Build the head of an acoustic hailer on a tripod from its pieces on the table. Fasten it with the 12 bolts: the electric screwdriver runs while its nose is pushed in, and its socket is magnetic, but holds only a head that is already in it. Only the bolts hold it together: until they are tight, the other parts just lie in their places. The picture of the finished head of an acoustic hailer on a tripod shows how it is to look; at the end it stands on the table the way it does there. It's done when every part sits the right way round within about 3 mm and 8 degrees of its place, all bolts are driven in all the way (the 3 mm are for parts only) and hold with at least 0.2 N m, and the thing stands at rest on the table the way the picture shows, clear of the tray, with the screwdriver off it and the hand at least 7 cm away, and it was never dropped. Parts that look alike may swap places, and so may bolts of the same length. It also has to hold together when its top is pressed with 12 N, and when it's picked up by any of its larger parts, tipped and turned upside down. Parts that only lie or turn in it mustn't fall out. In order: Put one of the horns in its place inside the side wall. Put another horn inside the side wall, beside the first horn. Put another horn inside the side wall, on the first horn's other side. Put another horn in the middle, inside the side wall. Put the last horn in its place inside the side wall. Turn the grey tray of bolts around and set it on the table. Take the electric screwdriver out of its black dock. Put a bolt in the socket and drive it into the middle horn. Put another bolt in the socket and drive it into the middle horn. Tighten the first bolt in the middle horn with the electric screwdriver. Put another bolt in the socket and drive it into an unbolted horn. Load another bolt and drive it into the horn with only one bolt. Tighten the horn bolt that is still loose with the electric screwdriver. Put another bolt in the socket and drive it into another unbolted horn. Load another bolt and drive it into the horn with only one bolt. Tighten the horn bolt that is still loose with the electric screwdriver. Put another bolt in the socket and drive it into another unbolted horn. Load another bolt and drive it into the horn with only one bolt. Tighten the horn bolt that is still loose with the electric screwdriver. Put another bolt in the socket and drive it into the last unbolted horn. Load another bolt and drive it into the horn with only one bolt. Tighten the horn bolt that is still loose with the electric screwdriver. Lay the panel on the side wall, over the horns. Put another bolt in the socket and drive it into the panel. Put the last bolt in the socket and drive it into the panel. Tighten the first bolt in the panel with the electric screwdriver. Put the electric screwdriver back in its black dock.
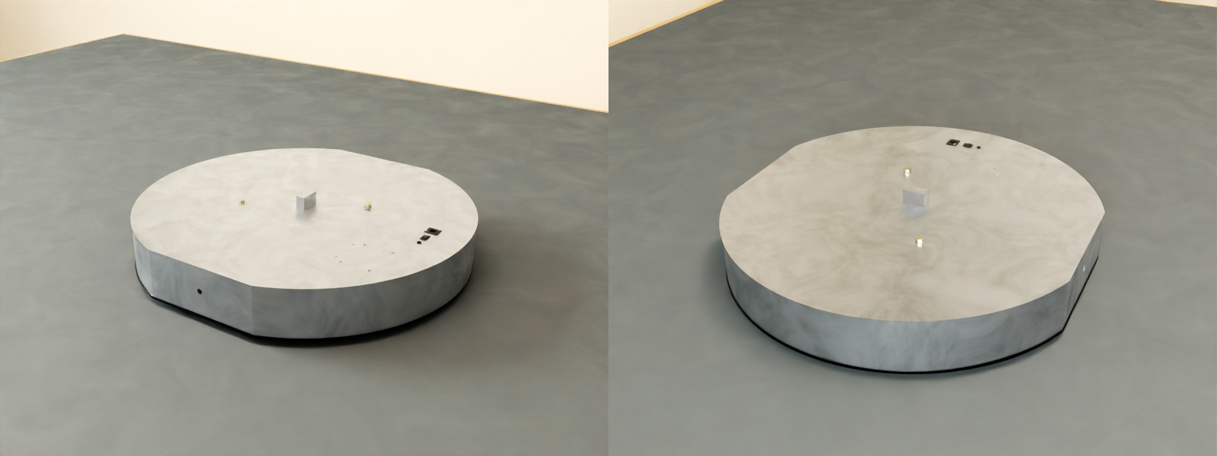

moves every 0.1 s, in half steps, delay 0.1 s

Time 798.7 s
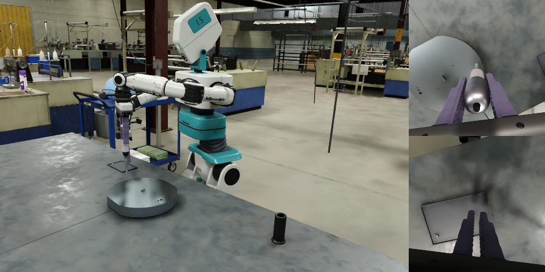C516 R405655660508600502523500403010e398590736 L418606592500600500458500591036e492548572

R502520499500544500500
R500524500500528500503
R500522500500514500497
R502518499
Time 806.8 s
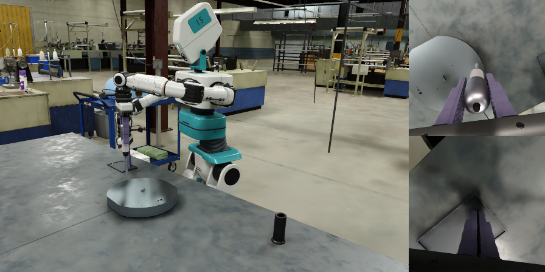C516 R405664660508600500499500400002e400595737 L418606592500600500458500591036e492548572

R500484500500496500500 L503496510
R502476499501490502500 L505492513
R504472495500476504500 L508492518
R506474490500462507500 L511492522
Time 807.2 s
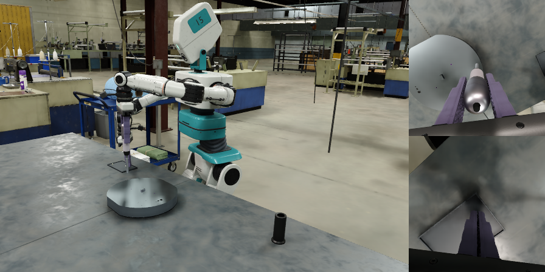C516 R405660660507600501505501400002e399593736 L419605594500600500458500591036e492548572

R507478484497446511500 L509492523
R508484479495430512500 L507492524
R510488478494422513500 L508492525
R512488477491420512500 L509492527
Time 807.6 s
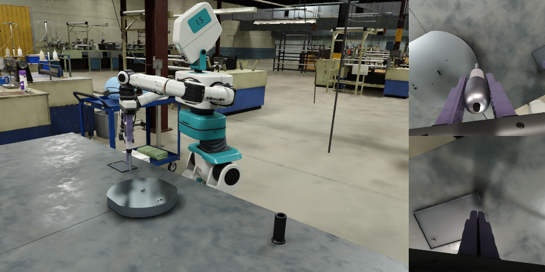C516 R408656656499600500548501412002e398589732 L421604599500600500458500591036e492547572

R512488477488420512500 L510492524
R512488474487420510500 L509492523
R514486473485418506500 L509492523
R517486474484418505500 L510492524
